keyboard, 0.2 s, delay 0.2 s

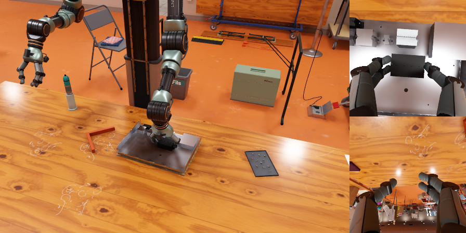R -622 575 1079, -18 82 -54, 95 0 -32, 46, tips 0 -32 145, 12 31 147, -12 31 146. L -26 790 941, 11 93 35, 93 2 -36, 68, tips 0 43 146, 12 -42 147, -12 -42 147. Base. Camera 827, 1 57 82, 100 -2 0

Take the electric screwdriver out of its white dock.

L> r4 z3
